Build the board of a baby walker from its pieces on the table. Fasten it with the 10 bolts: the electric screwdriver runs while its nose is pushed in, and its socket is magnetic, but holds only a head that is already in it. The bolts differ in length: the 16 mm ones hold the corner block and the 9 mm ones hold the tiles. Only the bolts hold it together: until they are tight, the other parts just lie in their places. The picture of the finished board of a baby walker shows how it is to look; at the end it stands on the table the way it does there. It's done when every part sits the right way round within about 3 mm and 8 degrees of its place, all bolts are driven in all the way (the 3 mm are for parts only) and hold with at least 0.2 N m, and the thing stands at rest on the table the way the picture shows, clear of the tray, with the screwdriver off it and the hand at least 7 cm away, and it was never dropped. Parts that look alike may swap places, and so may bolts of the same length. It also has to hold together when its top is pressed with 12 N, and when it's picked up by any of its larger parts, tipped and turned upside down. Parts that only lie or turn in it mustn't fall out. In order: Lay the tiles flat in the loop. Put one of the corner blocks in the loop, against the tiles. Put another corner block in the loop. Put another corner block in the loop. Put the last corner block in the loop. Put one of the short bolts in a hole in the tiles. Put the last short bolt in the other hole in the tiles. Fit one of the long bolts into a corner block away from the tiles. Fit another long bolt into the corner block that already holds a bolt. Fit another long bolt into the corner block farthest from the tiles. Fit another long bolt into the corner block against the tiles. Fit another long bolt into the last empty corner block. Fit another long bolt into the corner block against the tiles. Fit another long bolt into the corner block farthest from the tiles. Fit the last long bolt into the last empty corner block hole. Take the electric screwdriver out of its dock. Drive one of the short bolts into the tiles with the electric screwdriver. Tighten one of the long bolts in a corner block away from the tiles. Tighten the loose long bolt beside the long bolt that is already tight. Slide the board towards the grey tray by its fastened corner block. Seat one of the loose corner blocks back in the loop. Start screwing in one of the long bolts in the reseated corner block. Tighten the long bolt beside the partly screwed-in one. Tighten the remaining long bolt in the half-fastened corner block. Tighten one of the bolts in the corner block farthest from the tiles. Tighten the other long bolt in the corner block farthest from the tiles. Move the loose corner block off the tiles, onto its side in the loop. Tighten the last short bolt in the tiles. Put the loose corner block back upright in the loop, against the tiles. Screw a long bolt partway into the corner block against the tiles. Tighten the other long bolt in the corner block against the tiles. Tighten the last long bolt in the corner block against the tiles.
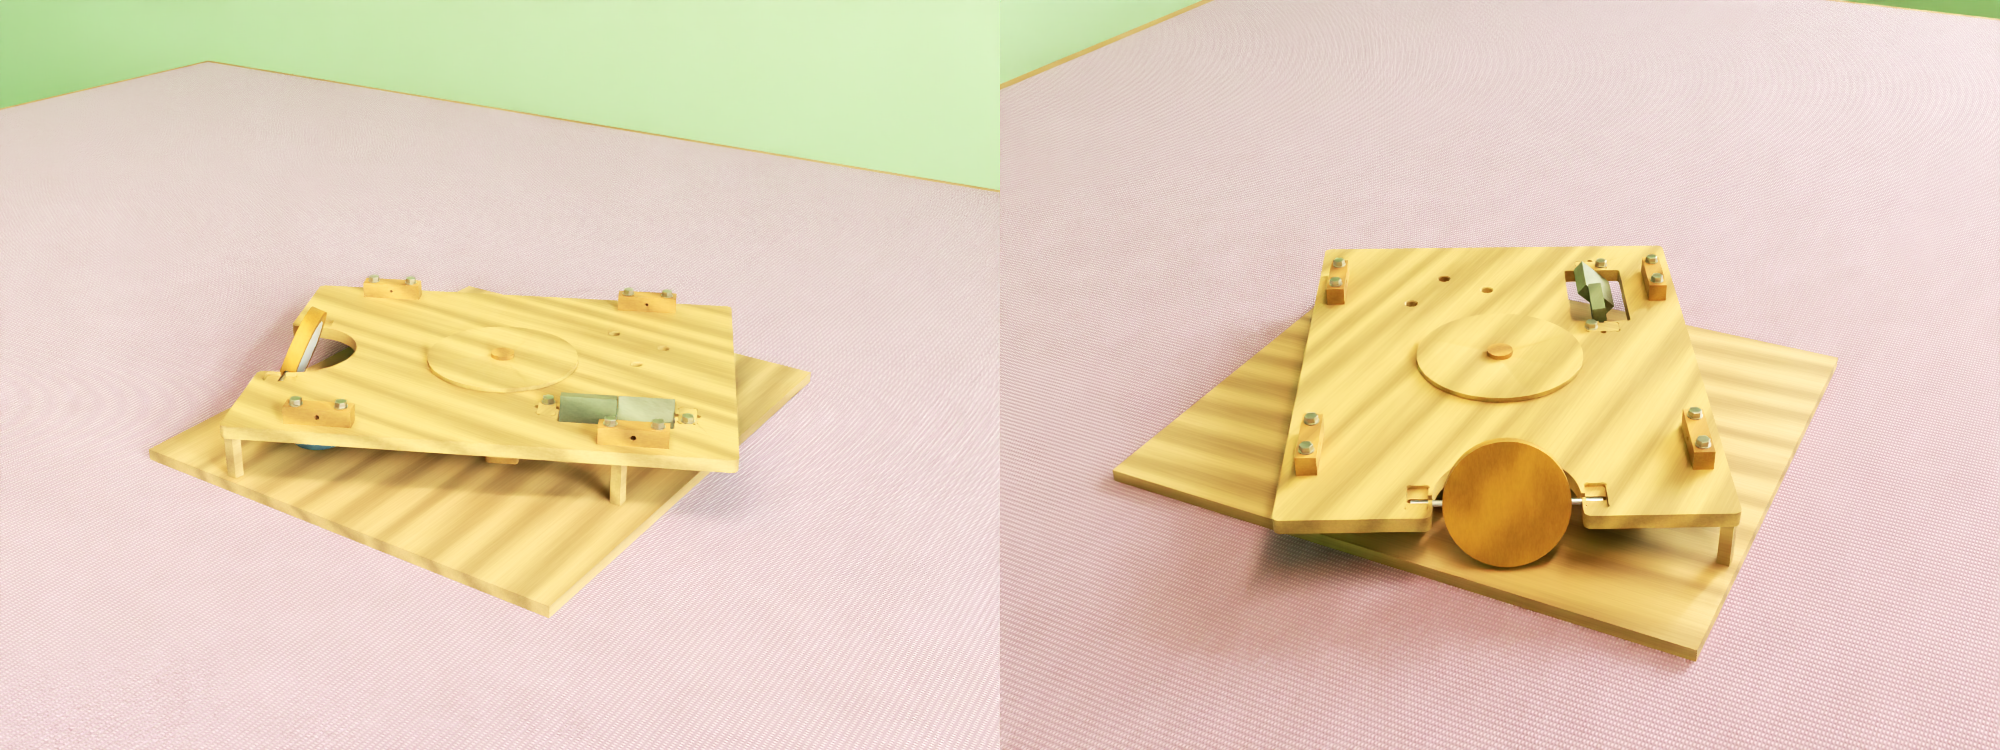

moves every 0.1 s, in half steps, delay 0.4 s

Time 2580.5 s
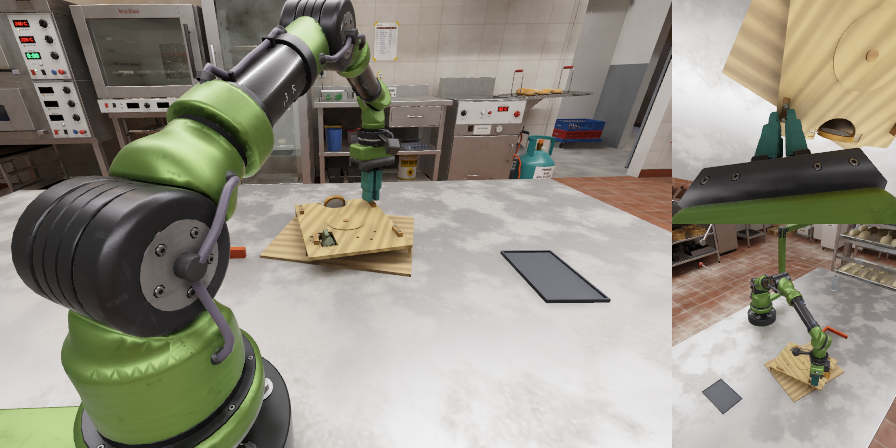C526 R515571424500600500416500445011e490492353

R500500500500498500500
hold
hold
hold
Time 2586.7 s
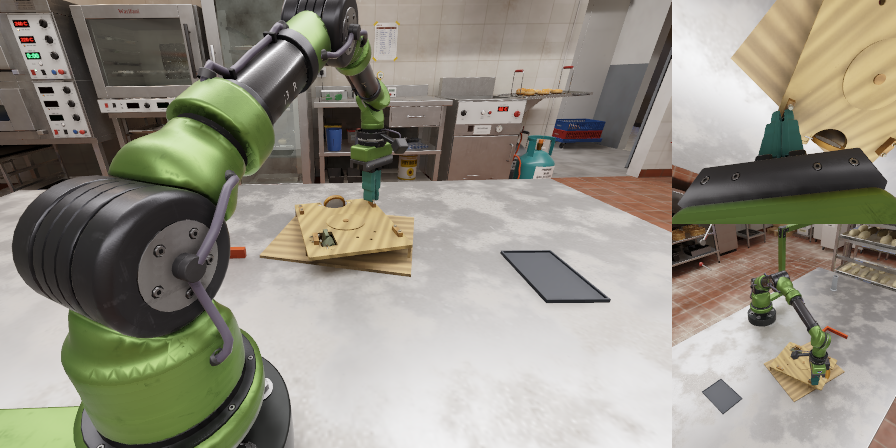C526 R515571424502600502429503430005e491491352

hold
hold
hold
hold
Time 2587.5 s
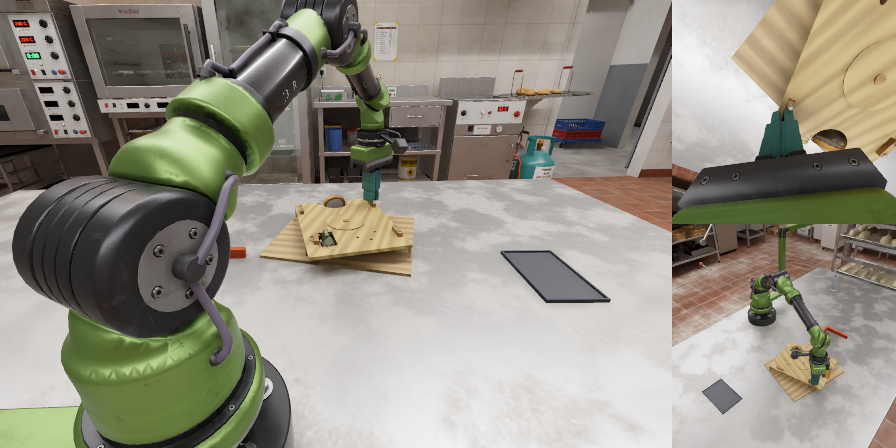C526 R515571424502600502429503430005e491491352

R497538489494530503500
R497538489494532503500
R495538490494532503500
R495538490496530502500
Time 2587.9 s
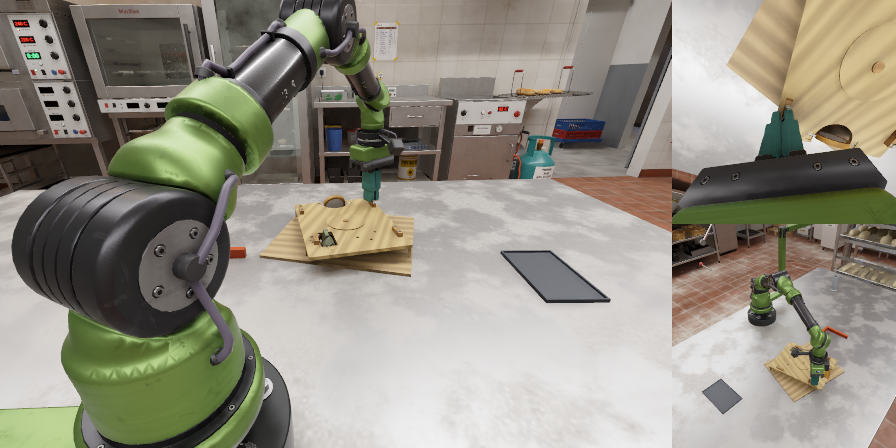C526 R515571424502600502419503441005e490491352

R497538492496530502500
R497536492494530503500
R497536492494530503500
R497536492496530502500
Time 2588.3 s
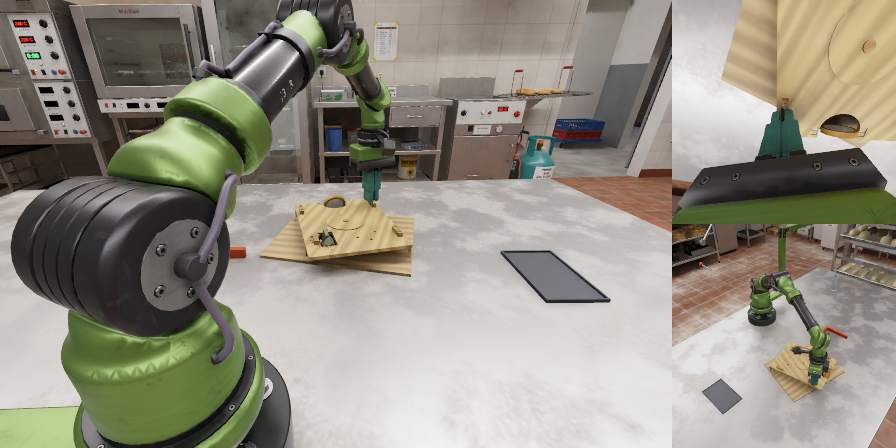C526 R515571424501600502409502460005e490491352

R497536492496530502500
R497536492496530502500
R497536492496530502500
R497536492496530502500
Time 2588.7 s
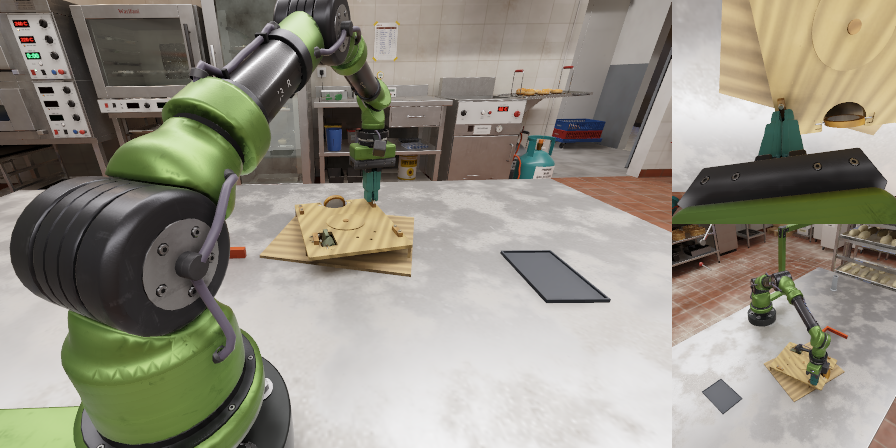C526 R515571424501600502402501479005e489491353

R497536492496530502500
R498536493496530502500
R500536492496530502500
R498536490496530502500
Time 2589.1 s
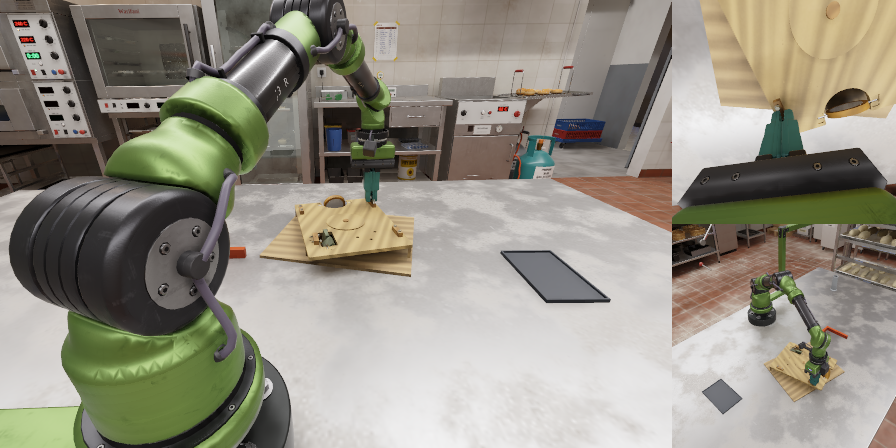C526 R515571424501600502400501500005e488491353

R498536490496530502500
R497536492496530502500
R497536492496522502500
hold
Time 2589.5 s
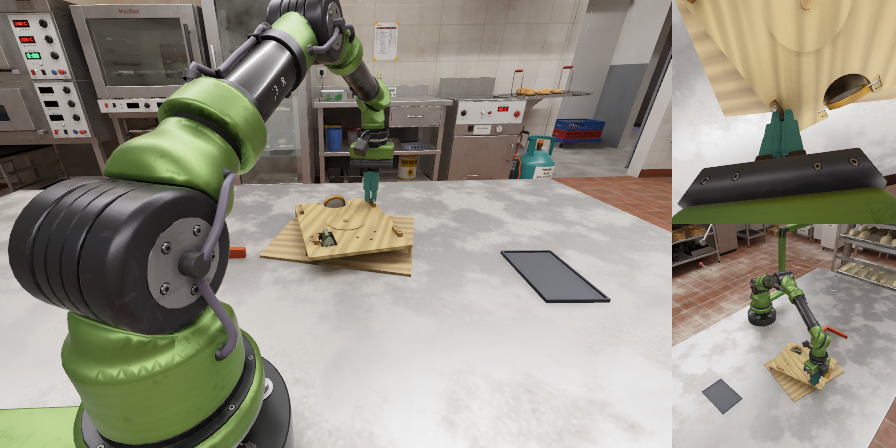C526 R515571424501600502402501518005e487491353

hold
hold
hold
R497534492
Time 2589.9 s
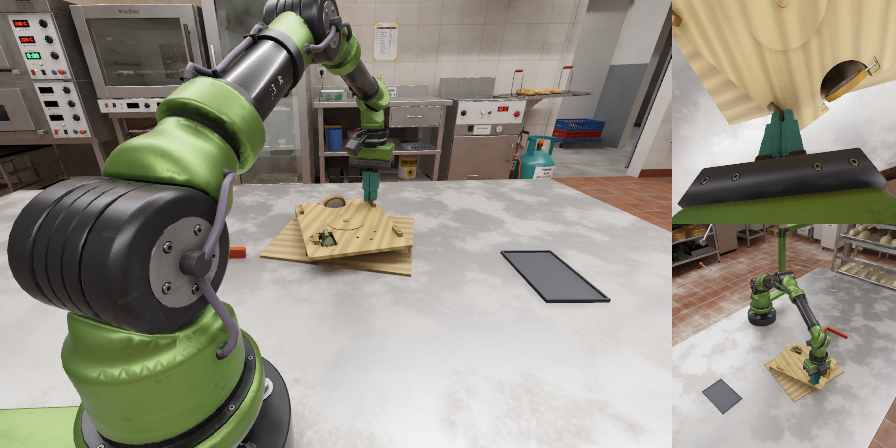C526 R515571424501600502407501536005e486491354

R497530492
R497526492
R498522493
R498518493
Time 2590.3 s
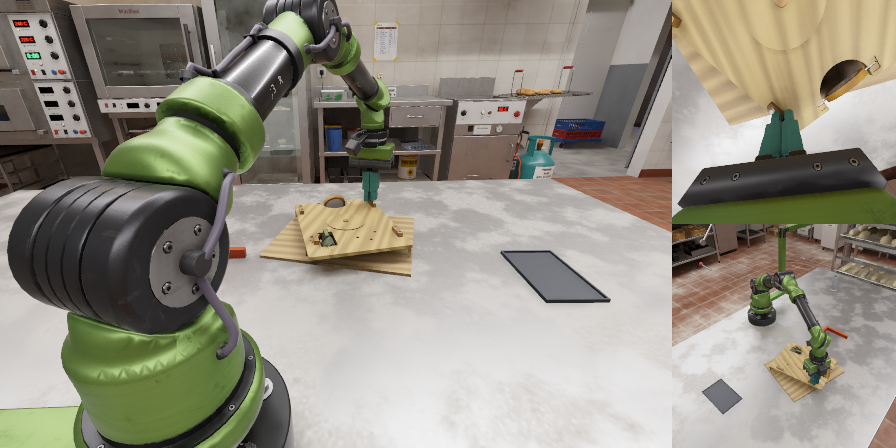C526 R515571424501600502407501536005e486491354

R498512493
R498508496
R498504496
R499502499
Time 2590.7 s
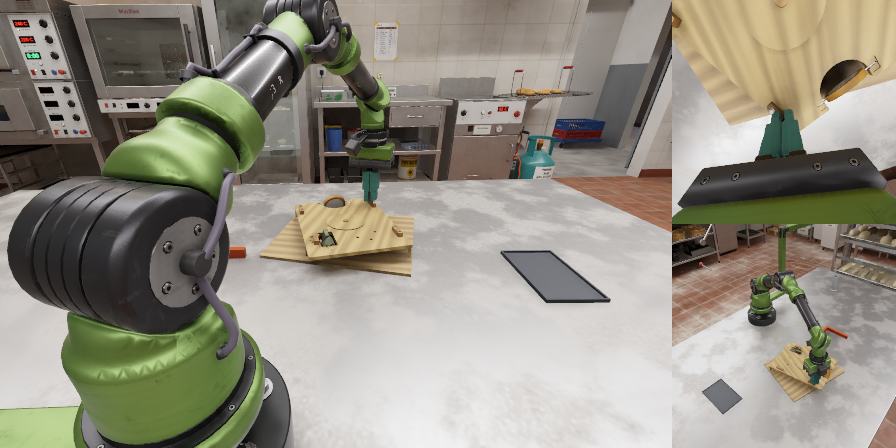C526 R515571424501600502407501536005e486491354

R499500499
hold
hold
hold
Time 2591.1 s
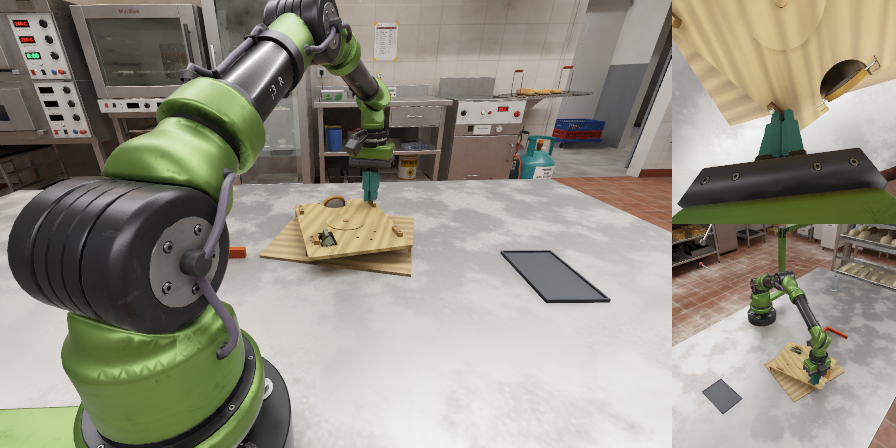C526 R515571424501600501407501537005e486491354

hold
hold
hold
R499500499499500501515
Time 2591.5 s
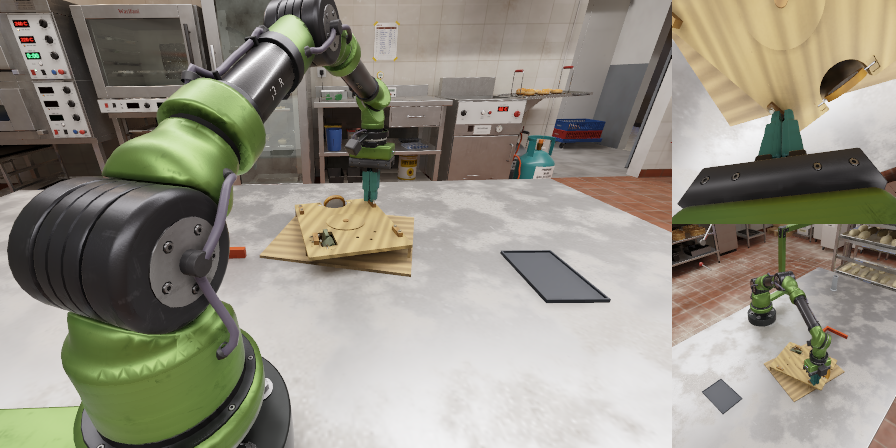C526 R515571424501600501407501537005e486492354

R499500499499500501506
hold
hold
hold
hold
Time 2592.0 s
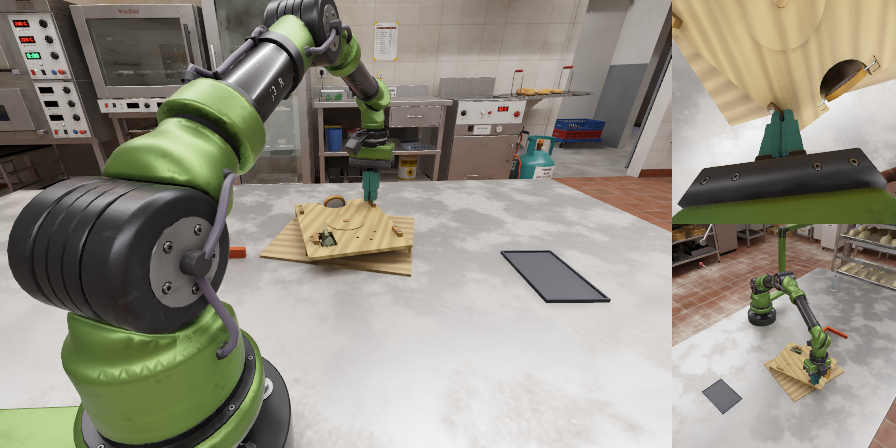C526 R515571424501600501407501537005e486492354

R501500499
hold
hold
hold
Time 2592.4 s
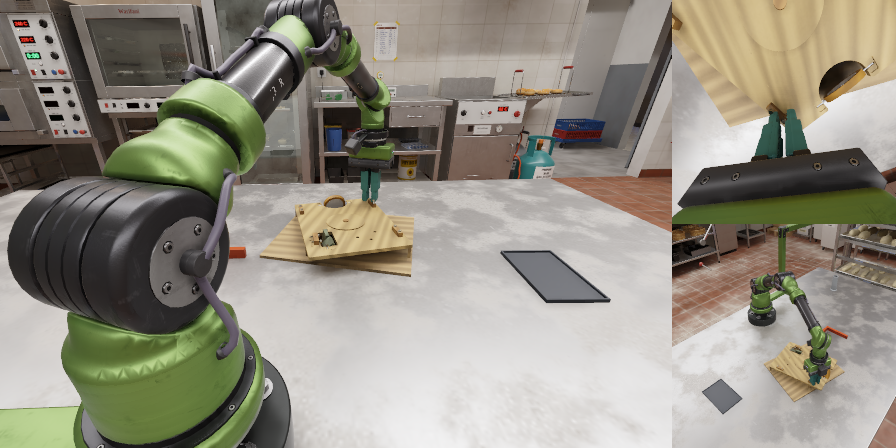C526 R515571423500600500407500537011e486492354

hold
hold
hold
hold
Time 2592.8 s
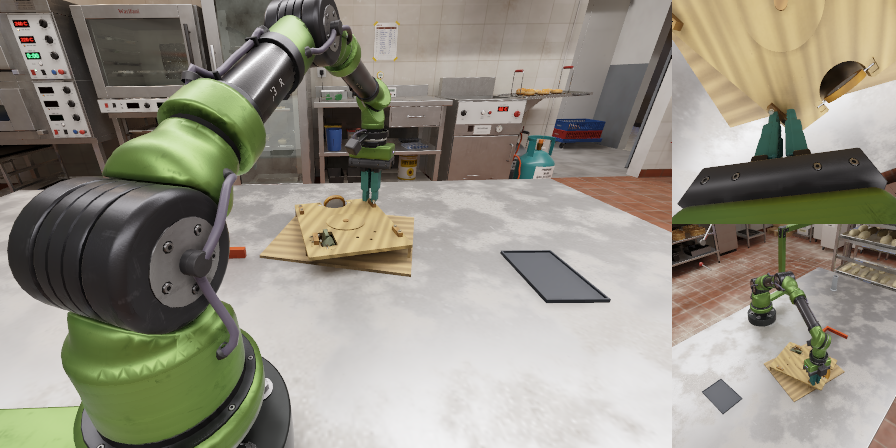C526 R515571423500600500407500537011e486492354

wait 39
R500498500
R499492501
R499486501500492500500
R500482500500482500500
R501484499500468500500
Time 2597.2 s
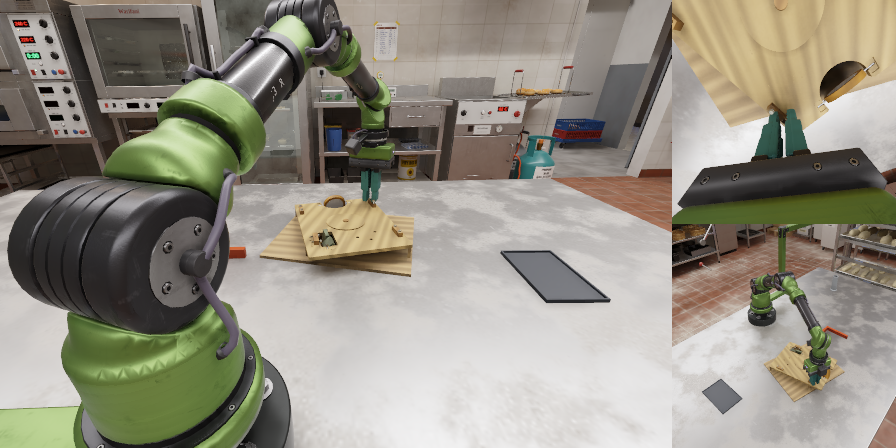C526 R515571423500600500407500537011e486492354

R504486496500456500500
R504492496500446500500
R503496497500440500500
R504500496500436500500
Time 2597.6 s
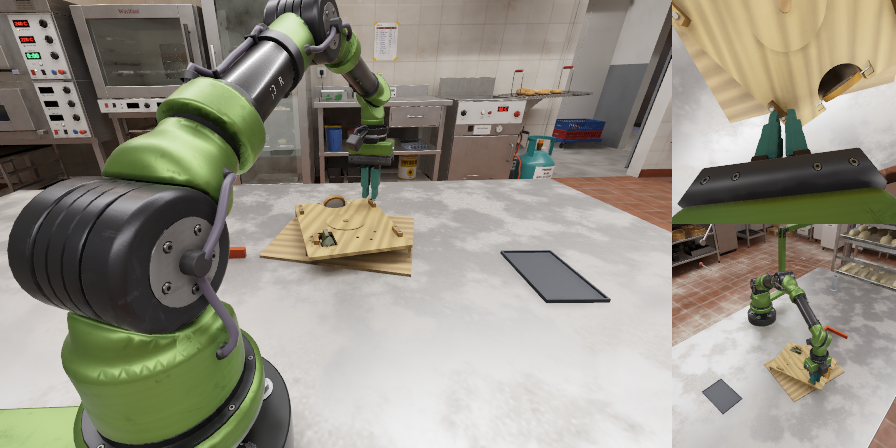C526 R515568423500600500405500531011e486491354

R503500494500436500500
R501500496500438500500
R503500497499438499500
R504500496499436499500
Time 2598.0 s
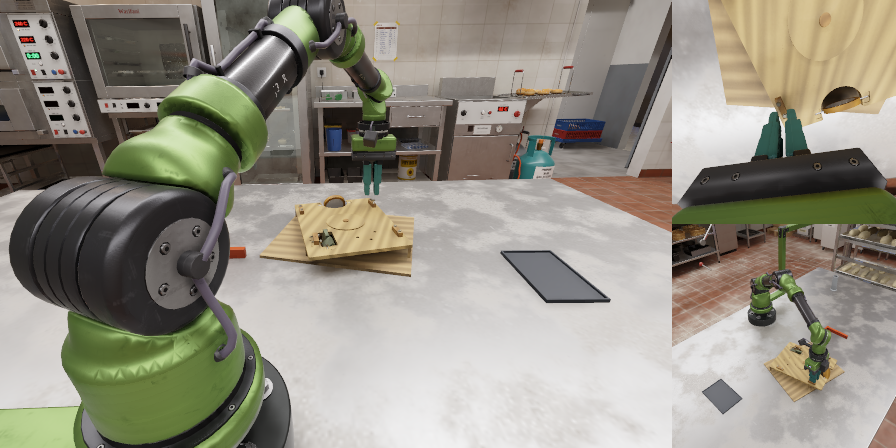C526 R515566423500600500400500493011e488490352

R503500494500436500500
R503500494500436500500
R504500496500436500500
R504498496500438500500
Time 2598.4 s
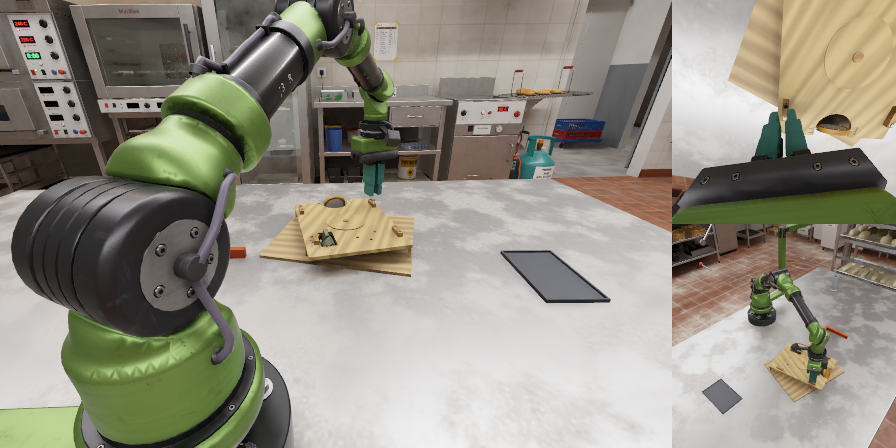C526 R516566422500600500414500449011e490489351

R504498496500438500500
R501500496500436500500
R503502497499436501500
R503500497500436500500
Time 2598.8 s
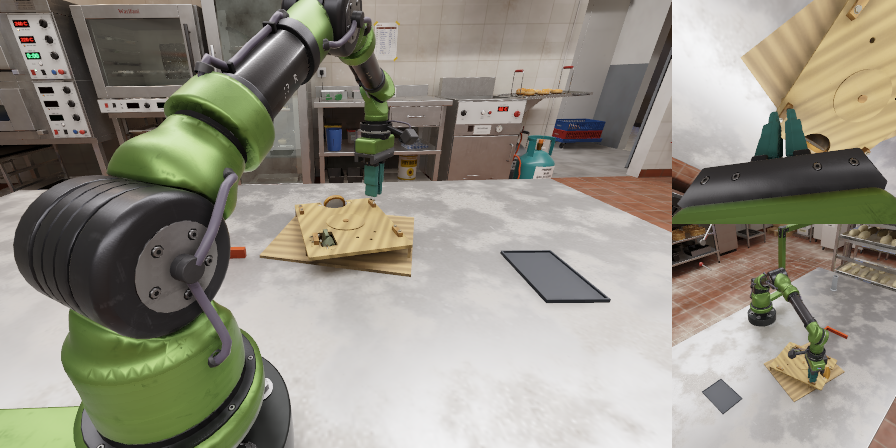C526 R517567421500600500447500415011e492488350

R501500496500438500500
R501500496500442500500
R503502497500448500500
R501504499500458500500
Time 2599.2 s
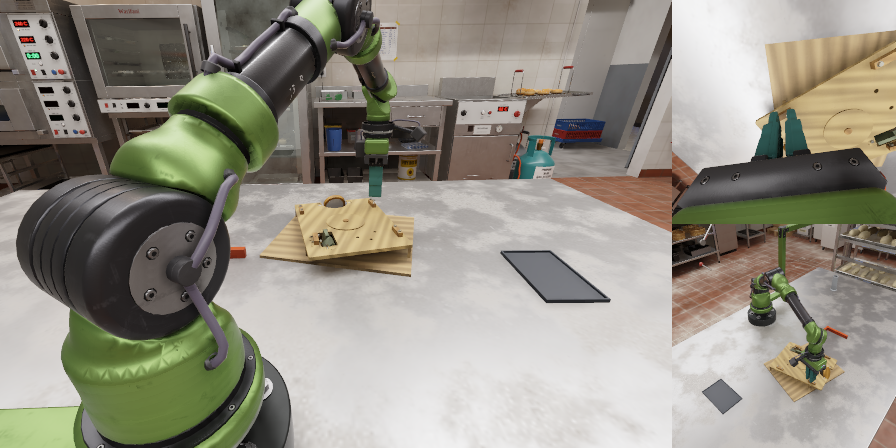C526 R517566420500600500491500400011e494488348

R501504499500472500500
R500502500500486500500
hold
R500500500
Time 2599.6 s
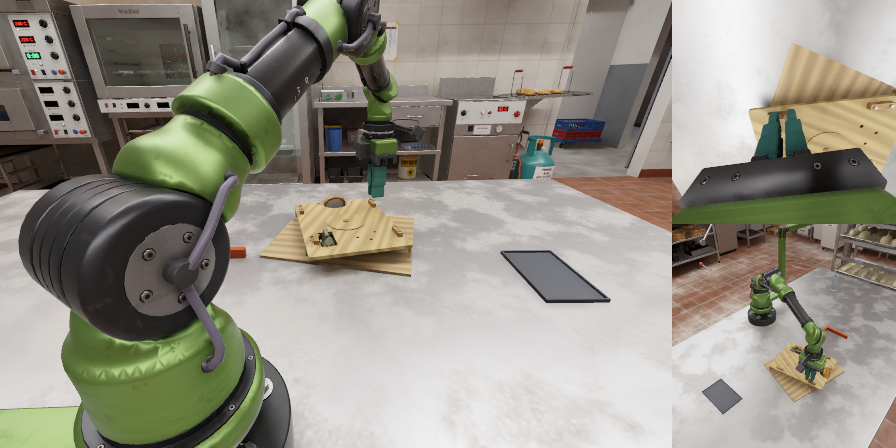C526 R518567419500600500533500406011e496488347

R500500500500500500500
hold
hold
hold
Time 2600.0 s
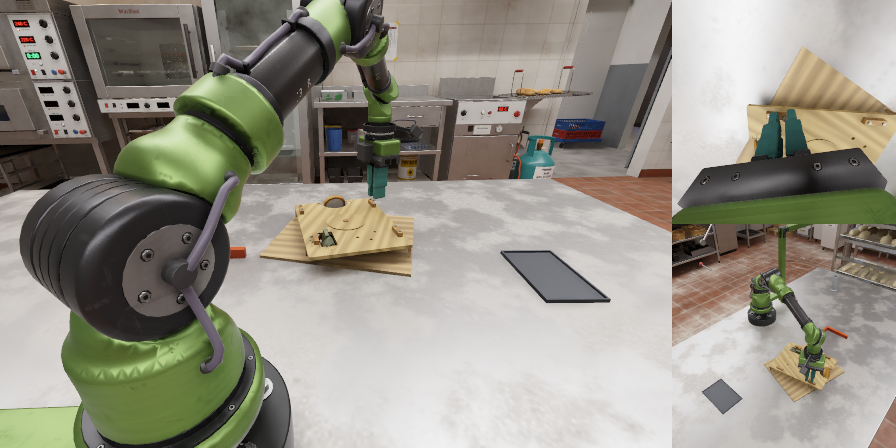C526 R518567419500600500546500411011e497488347

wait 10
R500502500
hold
R500504500
hold
hold
hold
hold
hold
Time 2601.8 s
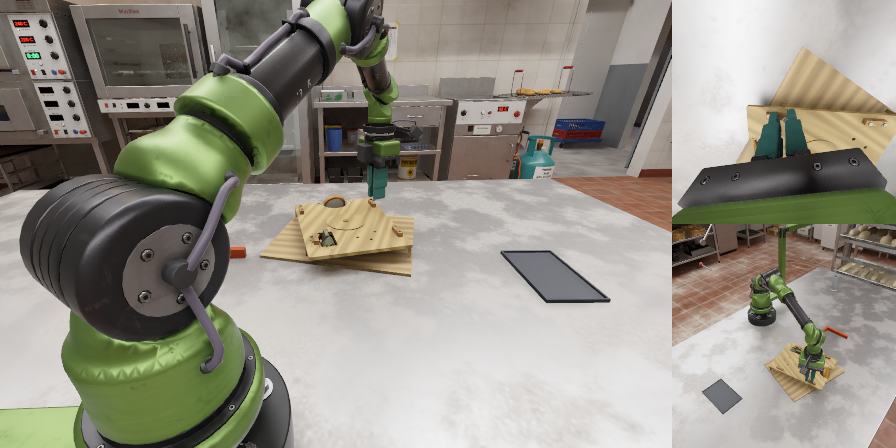C526 R518568419500600500546500411011e497489347

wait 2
R499502499
R500506500
R500508500
R500508500
R499510501
R499508501
R499504501
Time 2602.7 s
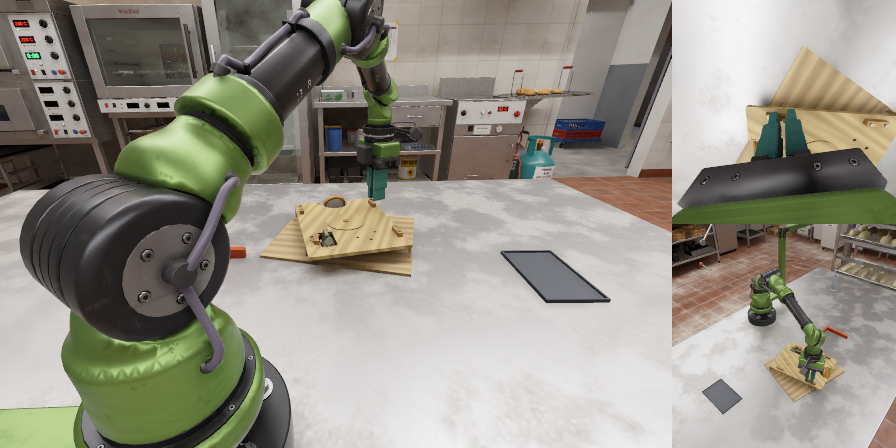C526 R518568419500600500546500411011e497489347

R500502500
hold
hold
hold
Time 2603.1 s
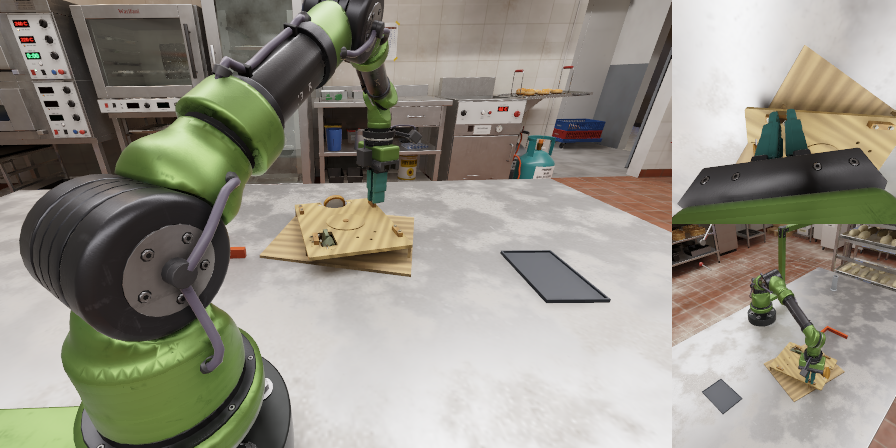C526 R518570419500600500546500411011e497490348

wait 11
R503500500
R503500500499500499497
R501500499499500499508
hold
R500500500500500500497
hold
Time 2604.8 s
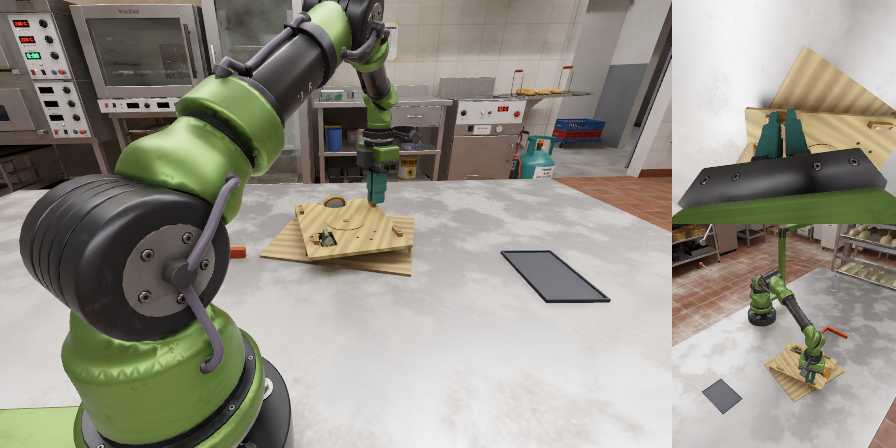C526 R518570419500600500546500411011e497490348

R500500500500500500497
hold
hold
R500500500500508500500
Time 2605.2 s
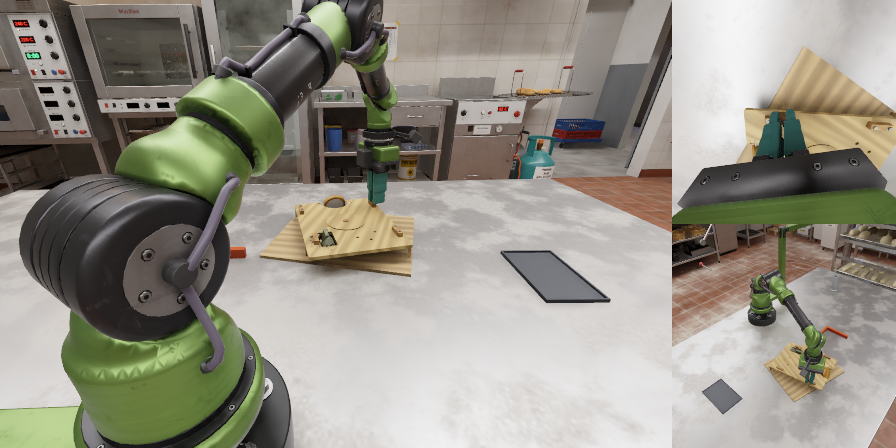C526 R518570419501600499546499411009e497490348

R501500499500524500508
R501500499501544499500
R500500497501564499500
R498500496500576500500
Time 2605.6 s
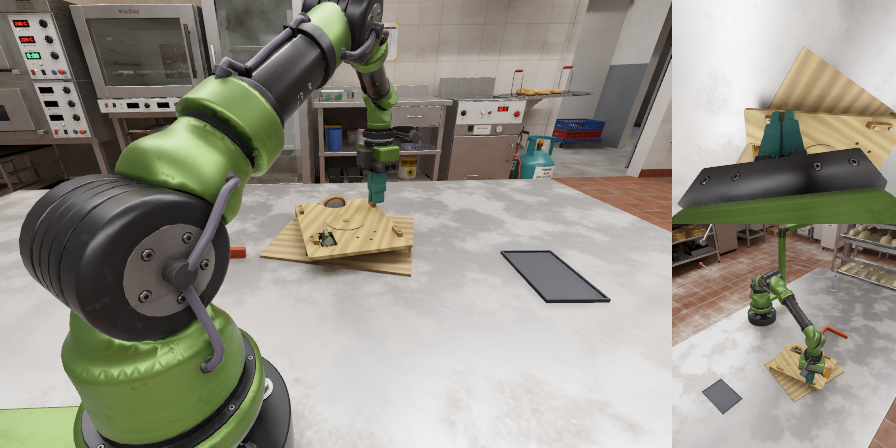C526 R518570419501600499546499411006e497490348

R498500496501580501500
R498500496500580500500
R498500496500580500500
R498500496500580500500
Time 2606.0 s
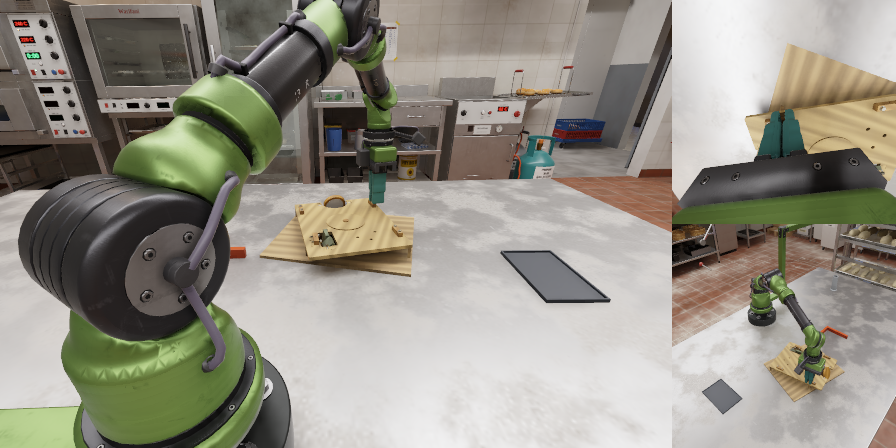C526 R518570419501600500517500401006e496489348

R497500497500580500500
R497500497500580500500
R497498497500580500500
R497498497500580500500
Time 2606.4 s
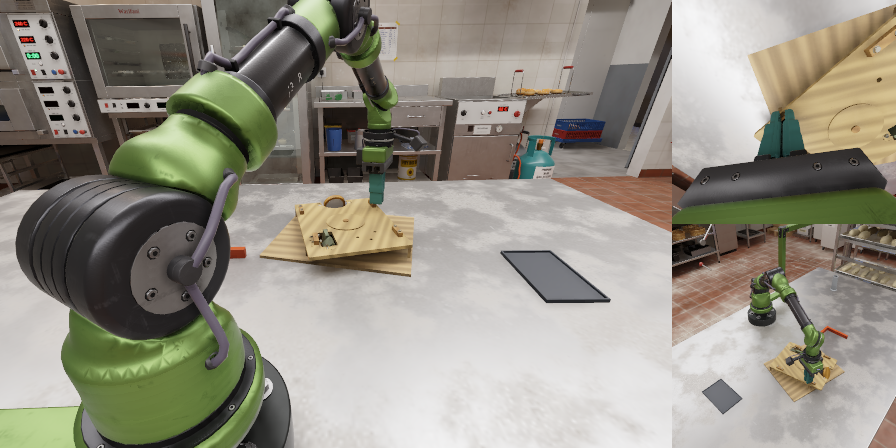C526 R518570418501600500459500409006e493487348

R497498497500580500500
R497498500501580499500
R497500500501580499500
R497500503500580500500e492500503
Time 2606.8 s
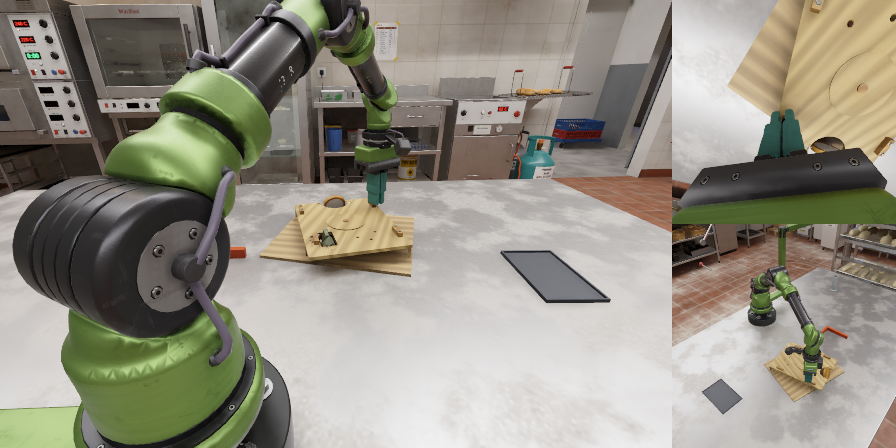C526 R517570417500600499415500447006e490486349

R497500503500580500500
R497500503501580499500
R499500504501580499500
R499500504501580501500
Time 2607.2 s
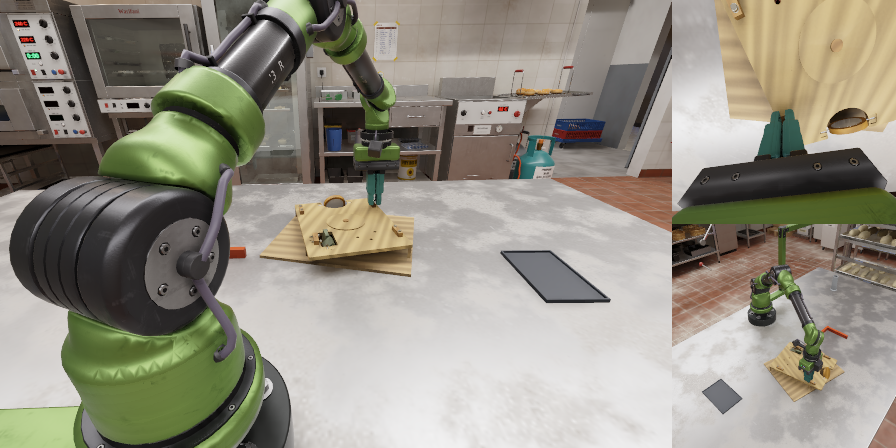C526 R516570417501600500400501503006e487486350

R499500504503578500500
R499500504501580499500
R500500506500580500500
R500500506500580500500
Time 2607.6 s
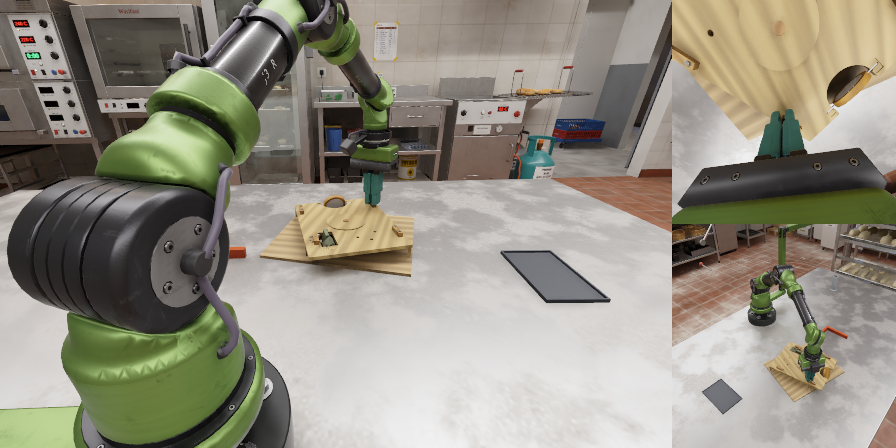C526 R516570417500600499419501559006e484486351

R500500506501580499500
R502500504501570499500
R503500503500554500500
R501500501500536500514
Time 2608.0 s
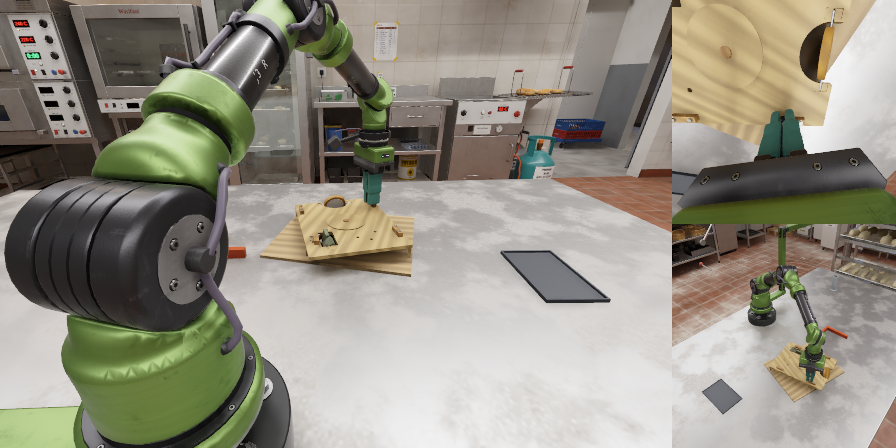C526 R515570418500600500465500594006e481487353

R501498501501516499505
hold
R500500500500500500500
R499502499500500500497
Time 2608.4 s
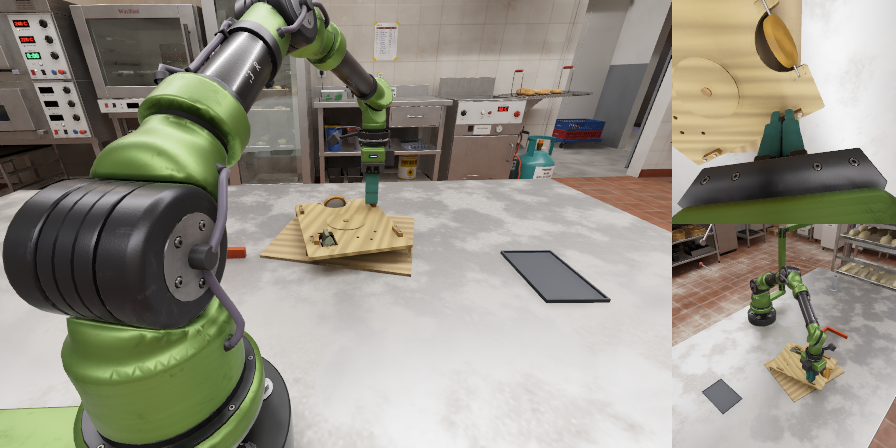C526 R515570419500600500515500599006e478489355

R500502500500500500497
R500500500500490500500
R500500497500476500500
R500500494500456500500
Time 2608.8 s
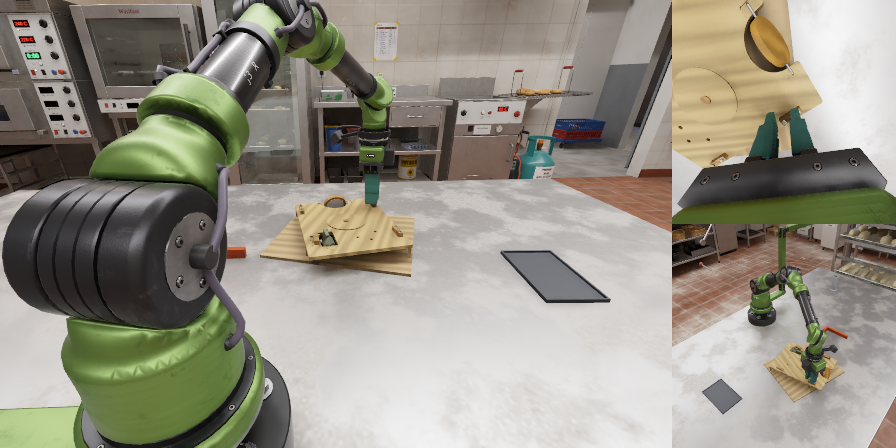C526 R515570419501600500522499598015e478488355

R501500496500436500500
R501500499500424500500
R503500497497420500500
R501500496497420500500
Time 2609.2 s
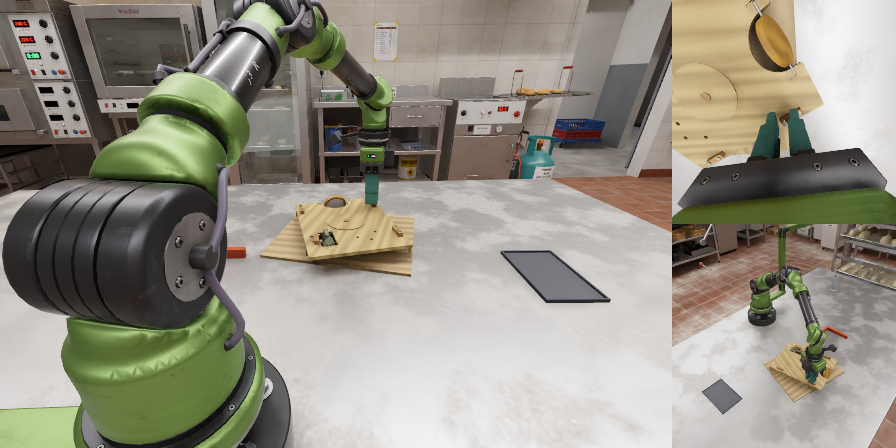C526 R515570419501600501514499599017e478488354

R503502494500420500500
R503500497500420500500
R503498497500420500500
R503498497500420500500
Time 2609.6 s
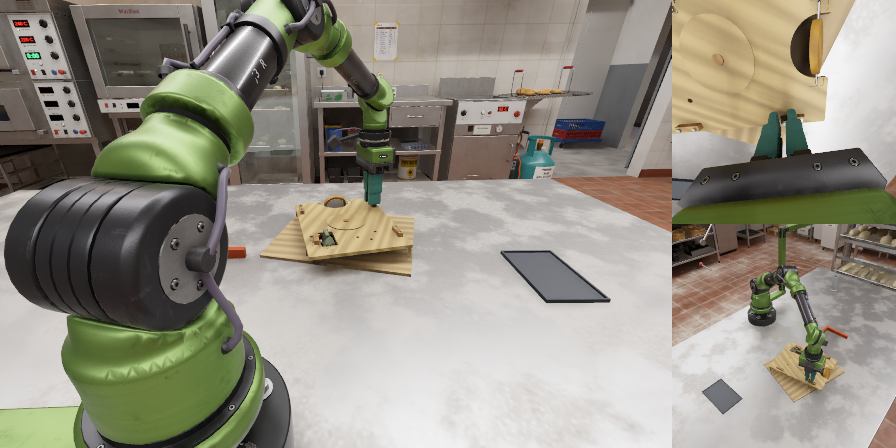C526 R516570418501600500463500593012e481487353

R503500497500420500500
R503500500500420500500
R503500500500420500500
R503500500499420499500
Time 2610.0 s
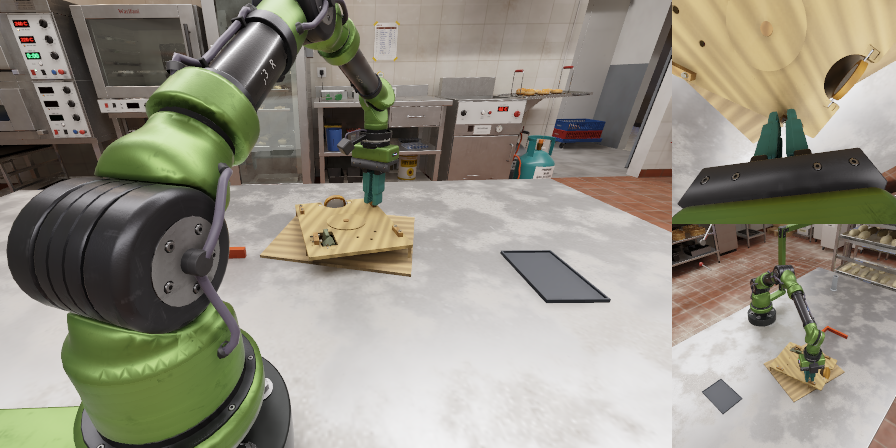C526 R516570417500600500418500557012e485486351

R503500500499420499500
R503498503500420500500
R504498504500420500500
R503500503500420500500
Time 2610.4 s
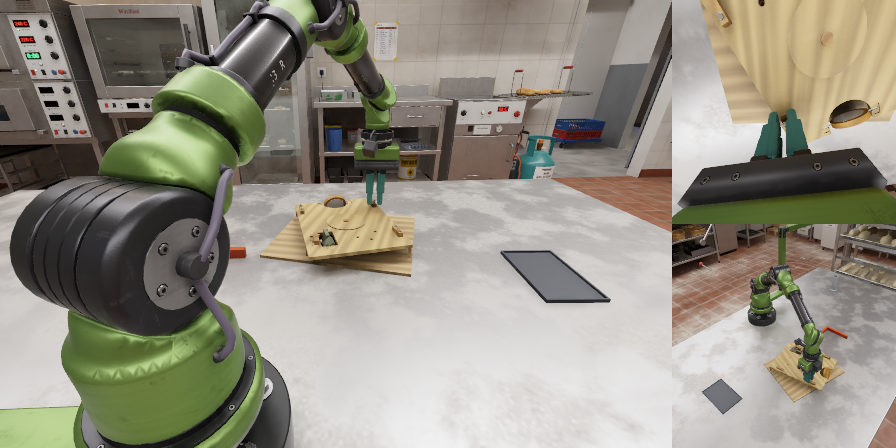C526 R517570417500600500400500501012e488485349

R503500503500420500500
R504500501500420500500
R503500503499420499500
R502502504499420499500
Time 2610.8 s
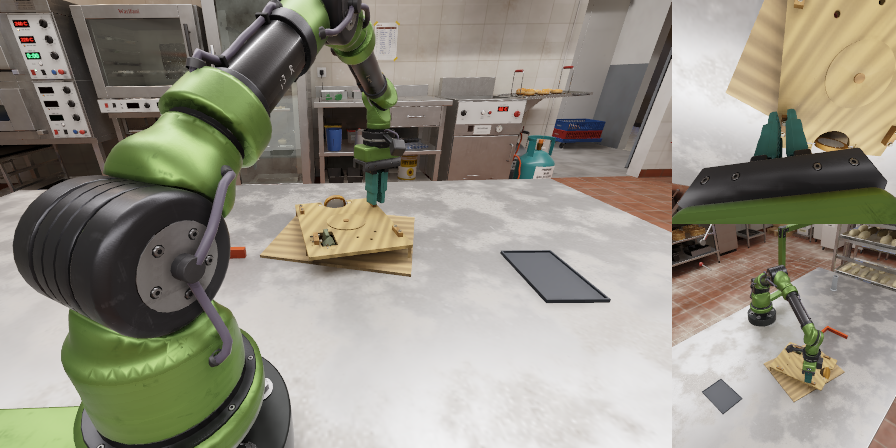C526 R517570417500600500413500451012e491486348

R499502504500420500500
R500500503500420500500
R500498506500420500500
R500500506500430500500
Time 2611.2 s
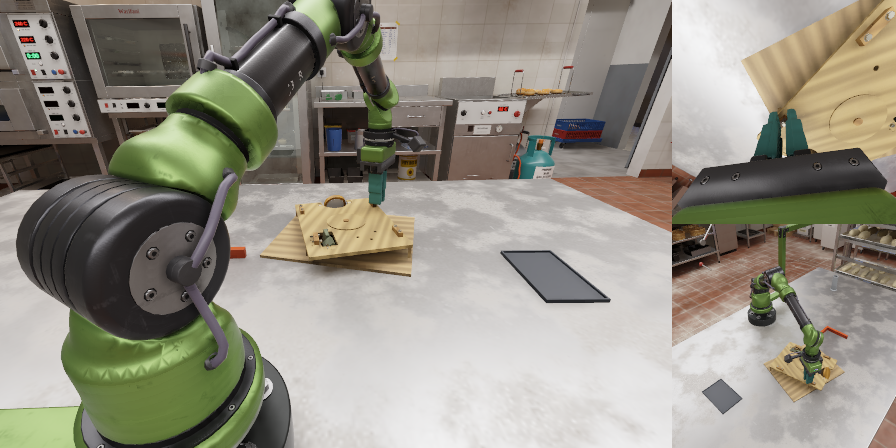C526 R518570418501600500461500408012e494487348

R500500503500446500500
R499500501500464500500
hold
hold
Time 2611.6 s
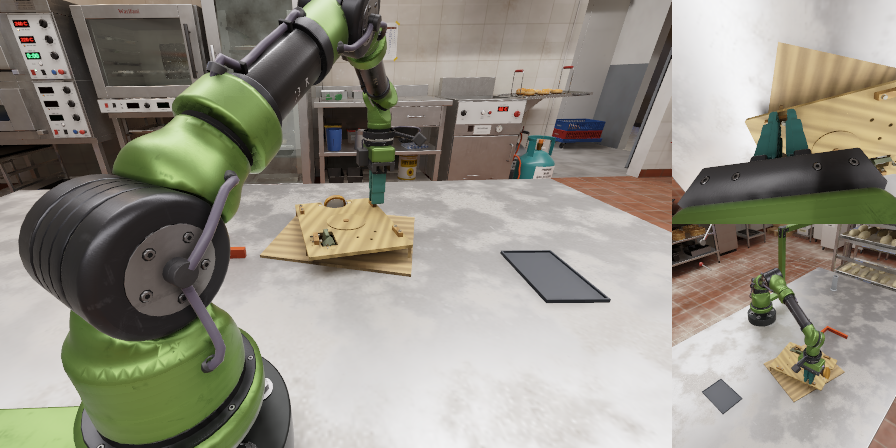C526 R518570419501600500520500402012e496489347

hold
hold
hold
hold
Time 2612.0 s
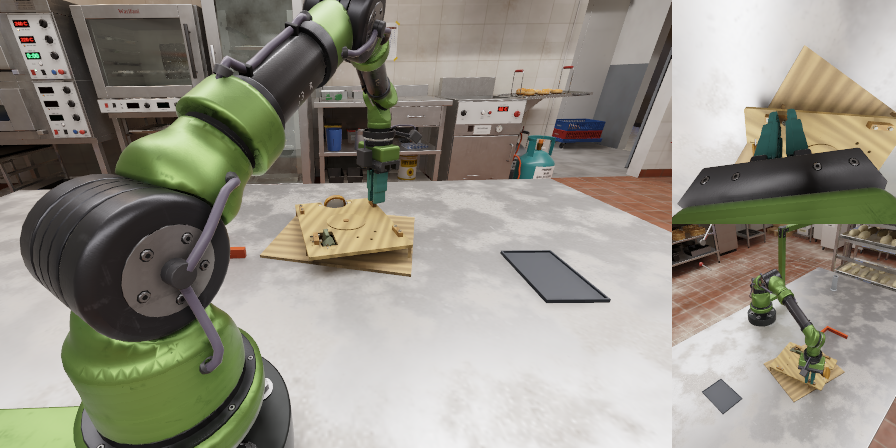C526 R518570419501600500546500411012e498489347

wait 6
R500500500500500500497
hold
hold
hold
R500500500500500500497
hold
hold
R500500500500510500500
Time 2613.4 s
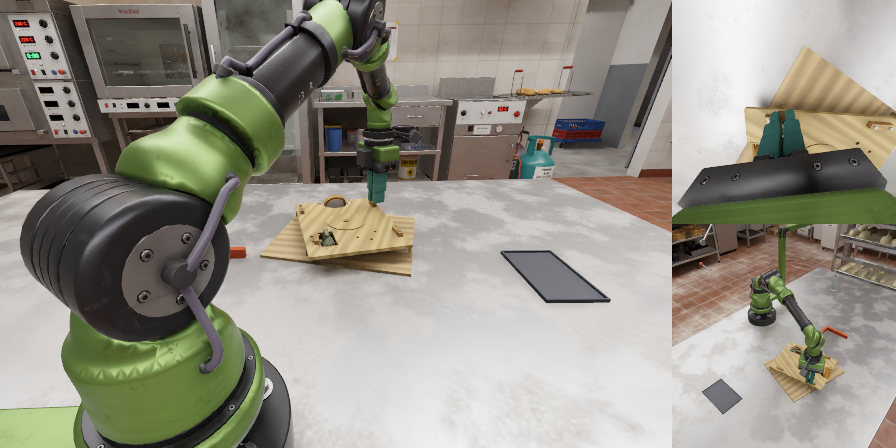C526 R518570419501600500546500411008e498489347

R500502500500526500500
R500502497500546500500
R500502497500566500500
R501504496500576500500
